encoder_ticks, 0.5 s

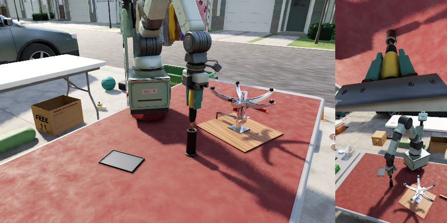R joints 77 28 4 116 -4 35 90, 123 -437 219, 0 -1 -100, 35 -94 0, 35. Camera -134 -1239 548, 18 90 -40, 98 -19 1
2920,2369,2097,3372,2006,2451,3074,35

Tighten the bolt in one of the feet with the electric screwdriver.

2919,2270,2123,3321,2003,2620,3080,0
